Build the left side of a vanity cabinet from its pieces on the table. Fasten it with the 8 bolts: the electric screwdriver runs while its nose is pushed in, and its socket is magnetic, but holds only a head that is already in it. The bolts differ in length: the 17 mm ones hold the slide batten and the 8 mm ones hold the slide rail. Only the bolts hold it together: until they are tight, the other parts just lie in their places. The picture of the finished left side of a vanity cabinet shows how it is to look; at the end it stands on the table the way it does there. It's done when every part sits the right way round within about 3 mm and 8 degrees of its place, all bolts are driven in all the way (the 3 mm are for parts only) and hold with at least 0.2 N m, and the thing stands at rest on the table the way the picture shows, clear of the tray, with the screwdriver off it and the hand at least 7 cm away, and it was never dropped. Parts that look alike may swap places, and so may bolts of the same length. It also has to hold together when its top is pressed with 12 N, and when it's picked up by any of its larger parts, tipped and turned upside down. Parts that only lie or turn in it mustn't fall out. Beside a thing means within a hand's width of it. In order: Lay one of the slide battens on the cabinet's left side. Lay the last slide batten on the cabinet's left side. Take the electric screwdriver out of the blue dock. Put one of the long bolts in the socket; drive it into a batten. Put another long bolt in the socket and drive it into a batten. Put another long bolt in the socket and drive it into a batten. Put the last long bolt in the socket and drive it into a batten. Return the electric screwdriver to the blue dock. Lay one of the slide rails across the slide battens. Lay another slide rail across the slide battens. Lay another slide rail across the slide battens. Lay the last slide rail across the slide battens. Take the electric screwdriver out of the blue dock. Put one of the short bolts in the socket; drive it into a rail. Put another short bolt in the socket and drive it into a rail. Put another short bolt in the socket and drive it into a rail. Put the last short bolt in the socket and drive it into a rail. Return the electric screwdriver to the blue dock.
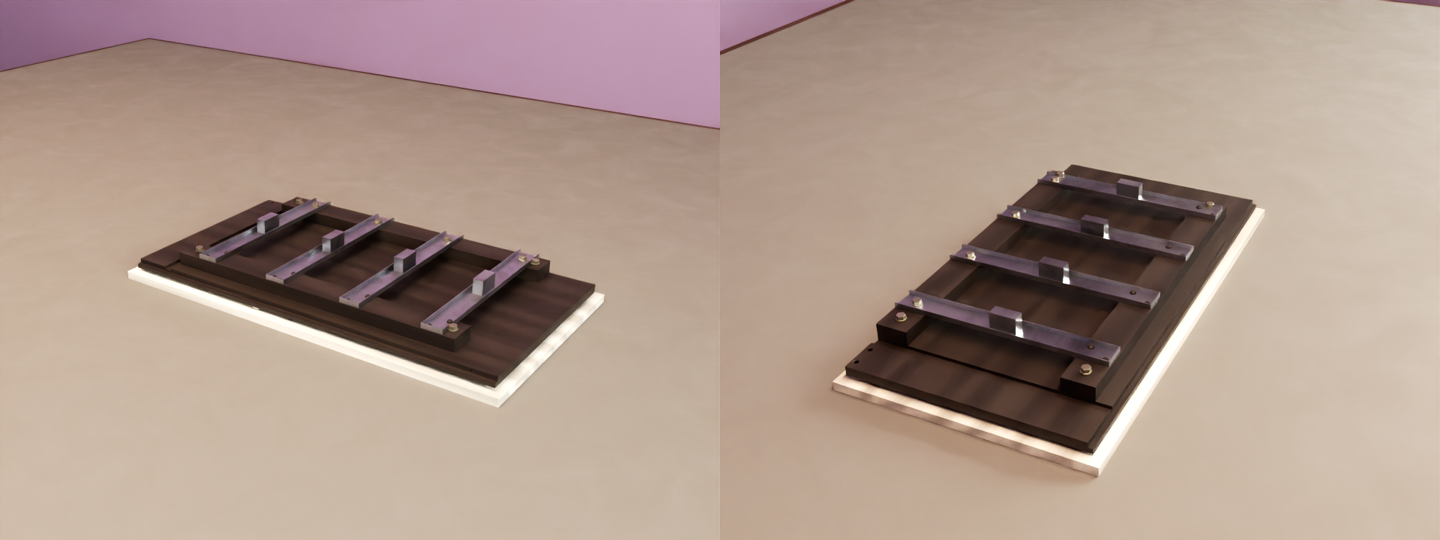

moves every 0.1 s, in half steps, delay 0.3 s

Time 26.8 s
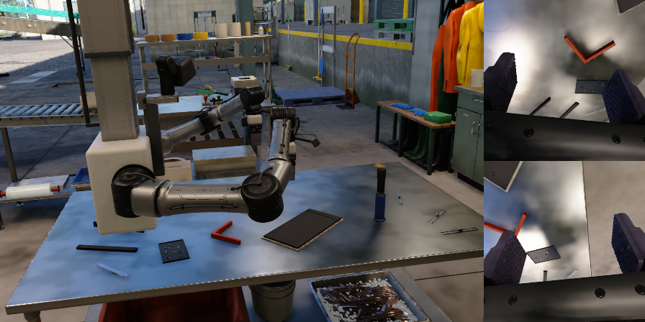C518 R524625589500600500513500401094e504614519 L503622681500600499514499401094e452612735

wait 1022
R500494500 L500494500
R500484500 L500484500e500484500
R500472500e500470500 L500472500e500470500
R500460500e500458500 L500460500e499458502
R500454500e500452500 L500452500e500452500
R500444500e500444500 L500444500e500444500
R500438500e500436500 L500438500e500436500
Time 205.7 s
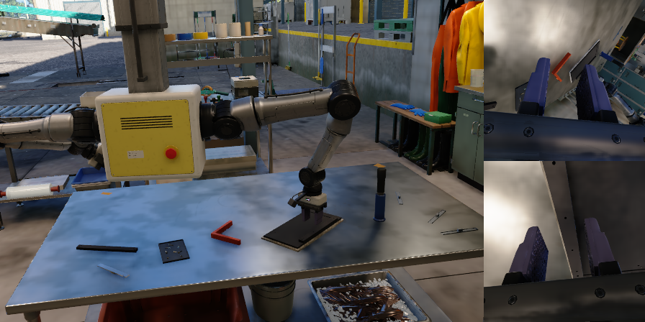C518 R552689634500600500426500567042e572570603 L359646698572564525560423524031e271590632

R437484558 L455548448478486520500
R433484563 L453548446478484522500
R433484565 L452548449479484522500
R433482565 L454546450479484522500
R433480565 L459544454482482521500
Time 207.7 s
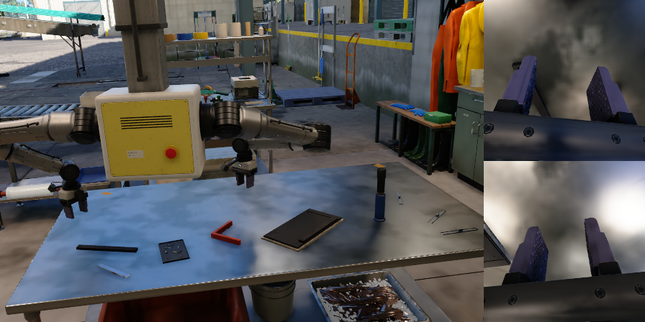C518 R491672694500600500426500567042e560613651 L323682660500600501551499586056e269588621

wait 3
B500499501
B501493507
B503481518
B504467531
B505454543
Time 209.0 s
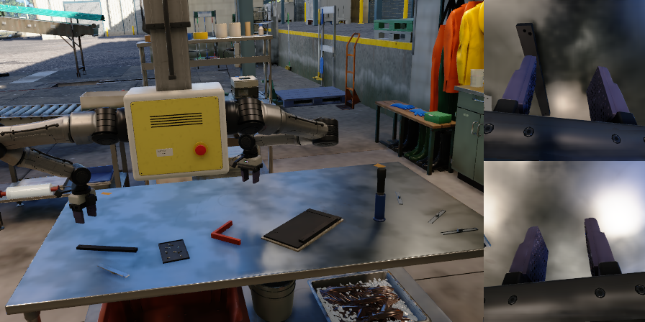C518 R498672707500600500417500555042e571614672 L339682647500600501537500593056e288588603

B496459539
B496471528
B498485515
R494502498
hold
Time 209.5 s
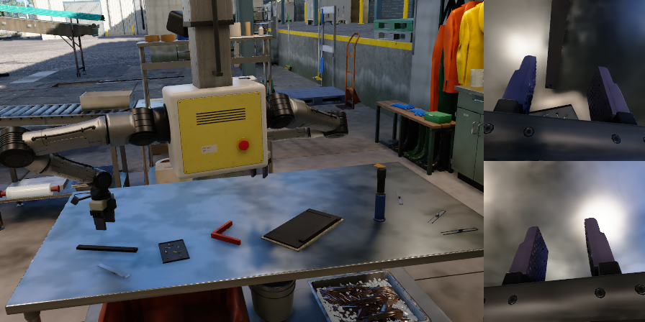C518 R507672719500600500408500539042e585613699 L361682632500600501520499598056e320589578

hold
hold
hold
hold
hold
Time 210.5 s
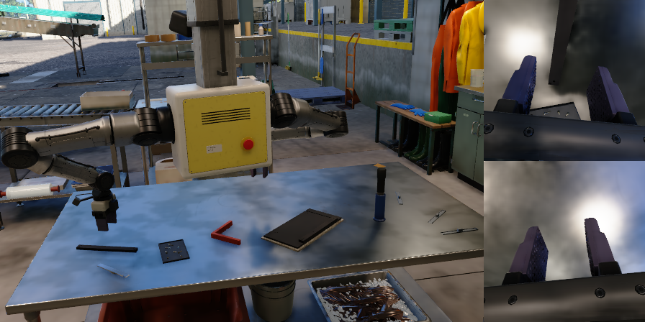C518 R507672720499600500407499538042e587614703 L362682630500600500519500598056e324589575

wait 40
L500500500500500500488
L500510500
L498526499
L498548499
L496566499
L497572497498500499500
L497568497
L496554499
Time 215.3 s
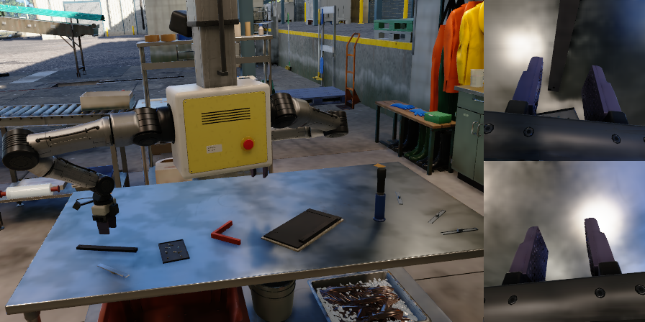C518 R507672720499600500407499538042e587614703 L362688630500600500519500598044e324591578

L498538499
L500520500
L500510500
hold
hold
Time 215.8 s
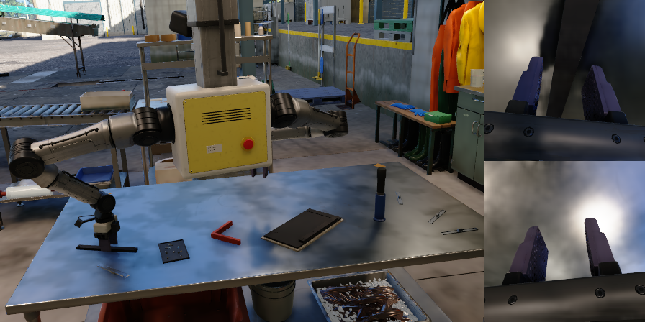C518 R507672720500600500407499538042e587614703 L361704629500600500519500598044e324600586

L500500500500500500460
L500500500500500500460
L500500500500500500460
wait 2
L500500500500500500464
hold
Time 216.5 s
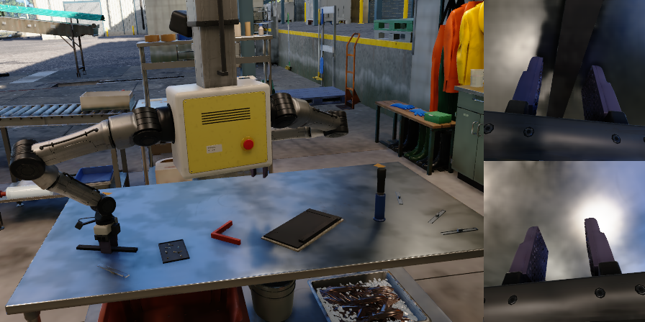C518 R507672720499600500407499538042e587614703 L361706629500600500518500598041e324601586

hold
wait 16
R498496499499500502508 L500496500
R490488499498502506500 L500490500
R479474499496506511500 L499480502
R464456500493510519500 L499464502
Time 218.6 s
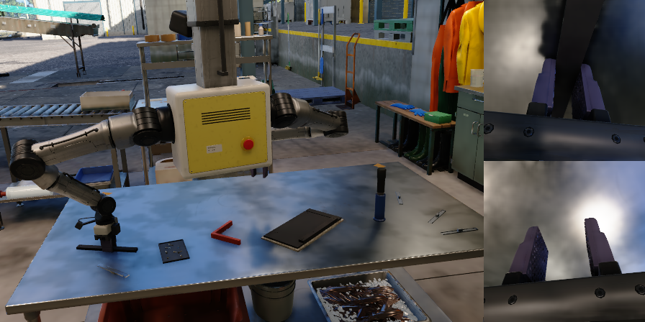C518 R507672720499600500407499538042e587614703 L361706629500600500518500598021e324601586

R454442499489512526500 L502452505501502498500
R450436497488514530500 L514446515501508496500
R449436495486514529500 L527444526502514494500
R451436495486514529500 L539442541505522491500
R452438498485514531500 L548442551507530487500
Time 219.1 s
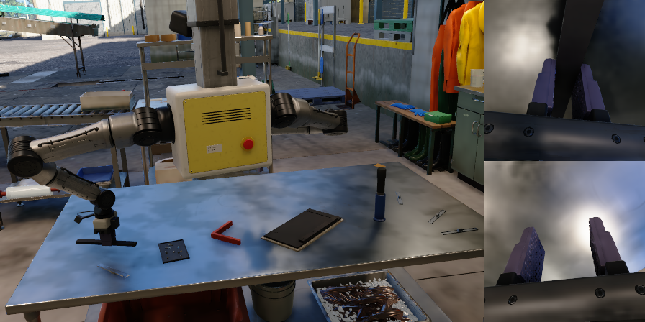C518 R500663719485599495411489544050e587612704 L361698630500600500519500598021e324597583

R456442499483514530500 L553442555507532486500
R458444498483514530500 L554444557509532486500
R458446498483512530500 L552446556509532486500
R459448496482512528500 L551448554509532486500e496502543
R461448497480512527500 L549448553511532487500
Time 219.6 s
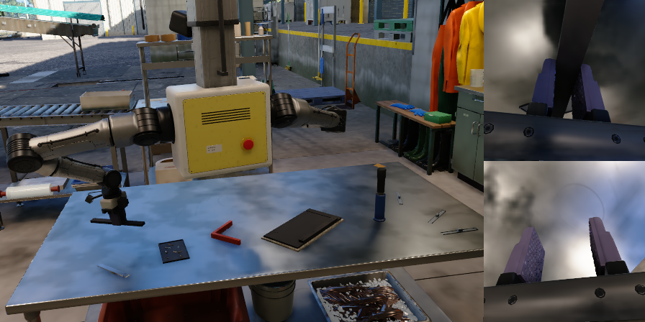C518 R487646718458589486424473558050e586610705 L372682641510599503540493591021e323595585

R465450498479510529500 L547448553513532488500
R466454499479510529500 L549450549513532488500
R469456498479510529500 L549450549515532488500
R469458498479510529500 L547452548515532488500
R471458498478508526500 L545454547517530489500e500498549
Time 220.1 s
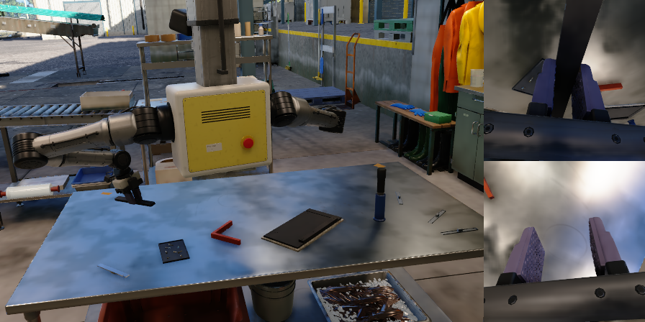C518 R476631718434571478439466572050e584611706 L386667656524597508564478574021e322597596

R473462499478508526500 L544454545517530489500
R477464500477508528500e494518498 L540454544517530489500
R478466496476506527500 L539456541519530490500
R480468497476504526500 L540456542521530488500
R482470498478504526500 L539458539520528490500
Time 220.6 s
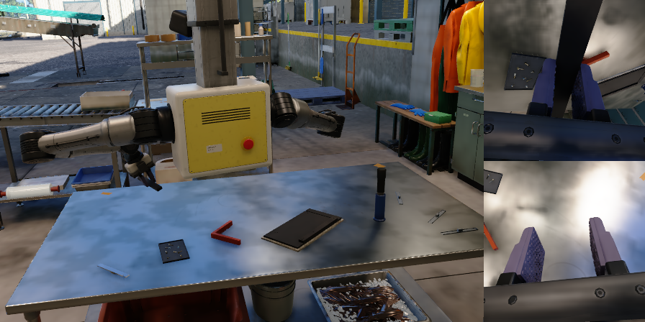C518 R468620717416547472455468583050e583615706 L399654669537592513579462547021e322597609

R484474498476504527500 L537462539520528490500
R485474499476502527500 L535464538520528490500
R487476500476500527500 L534464535522526491500e509494535
R489480500476500527500 L532464535524526492500
R492482499476500526500 L530464534524526492500
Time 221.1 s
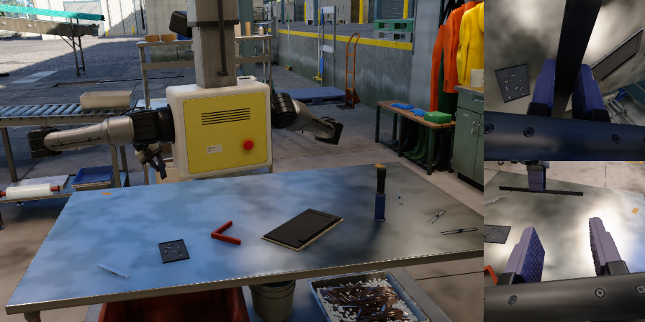C518 R463611717407517469466478591050e580623704 L410642680550585517584448516021e324597621

R494484500476500526500 L531464532524526492500
R494486500476498526500 L529466531526524492500
R494488500476498526500 L528468529526524492500
R489488496480498521500 L527470526526524492500
R477488492486498514500e458542487 L527472526526522492500
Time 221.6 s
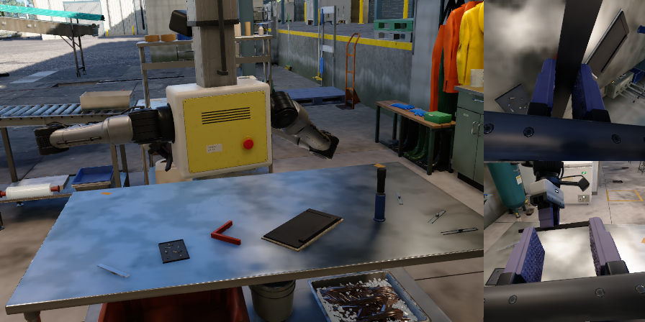C518 R460606717406486468469492595050e574636698 L419632690561576520579441482021e326597630

R467486491493498508500 L527472526528522493500
R460484488 L523474525528522493500
R462484487 L521474524530520494500
R472488490 L522476522530520494500
R483494494 L520478522530518494500e508506513
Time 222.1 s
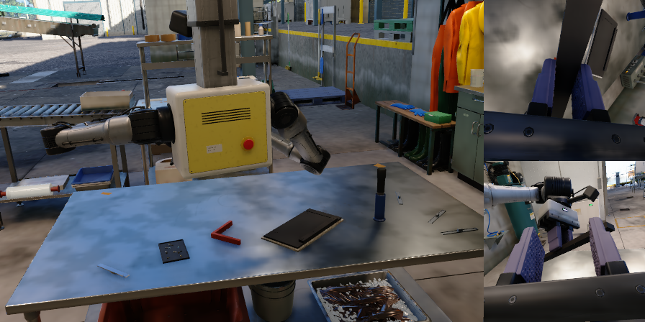C518 R455602716411466470468501595050e564648694 L426624697571566524567445451021e329599636

R492498497 L519478519530518494500
R498500499 L517480517532518494500
L517482517532516494500
L516482516532516494500
L514482515532516494500
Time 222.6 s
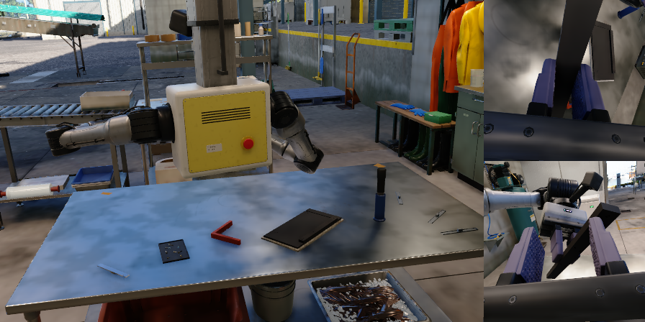C518 R448600713411466470468501595050e559648697 L432617703580554527553459426021e331601641

L512484515534514495500
L511486512532512494500
L509488510529510495500
L506492506522508497500
L505494504513504498500
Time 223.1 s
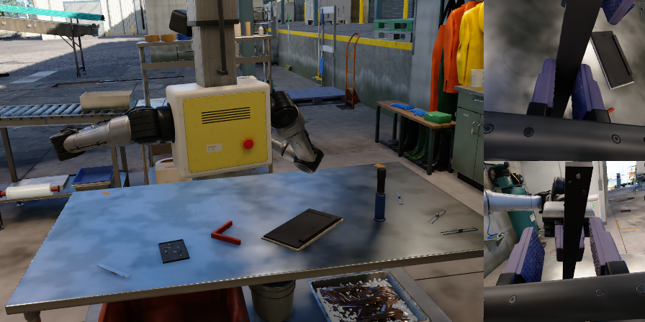C518 R448600713411466470468501595050e559648697 L436613707586541529539483409021e334606643

L502496501505502498500
hold
hold
hold
hold
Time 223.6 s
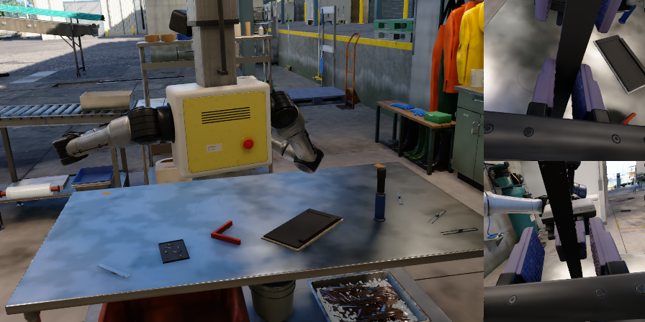C518 R448600713411466470468501595050e559648697 L438611709589534530532498405021e335610643

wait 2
B500504496
B502514484
L498500499 B506528468
B508541453
B507551442
B505557437
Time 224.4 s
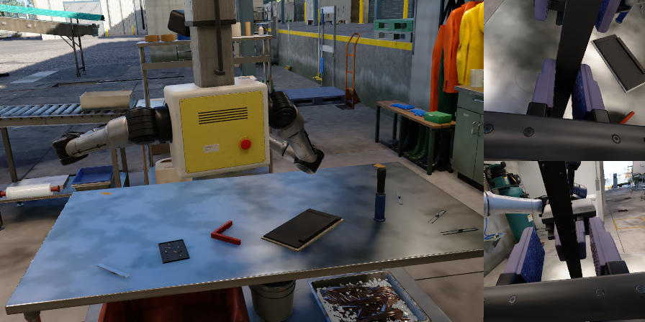C518 R449600713410466473471502596050e558648695 L438611709590533527529497404021e334610645

B503557436
B501552441
B499544450
B497531464
B497516481
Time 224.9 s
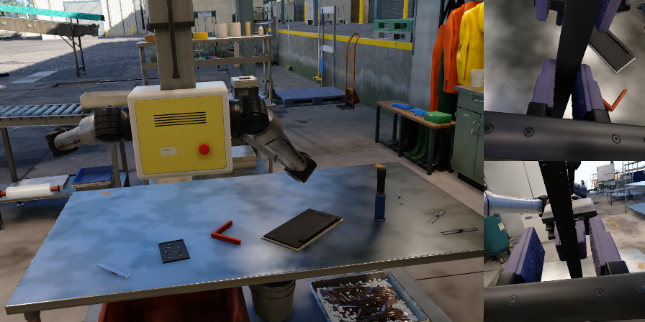C518 R443600712406466494493501600050e547648671 L431611710594534506507497400021e317610670

hold
hold
hold
hold
hold
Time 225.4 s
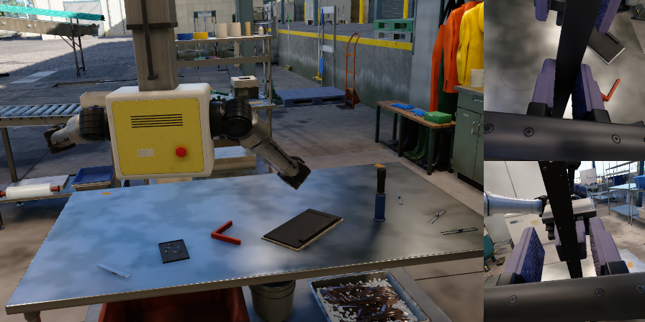C518 R441600709406466503502501600050e539648657 L429611709594534497498498400021e311610682

hold
hold
hold
hold
hold
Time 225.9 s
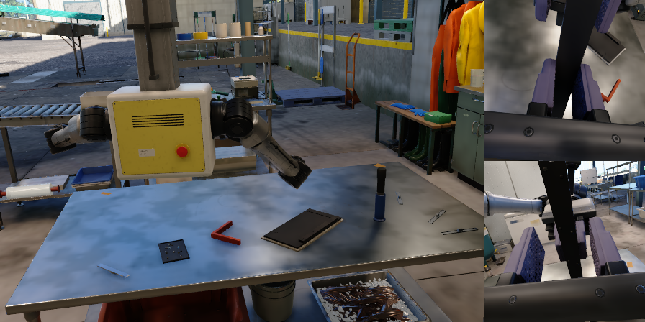C518 R441600710406466502502501600050e540648657 L430611709594534498498498400021e311610682

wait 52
R500500500500500500490
R496500501
R491498501
R483496500499498502500
R477494500
R476494502499500502500
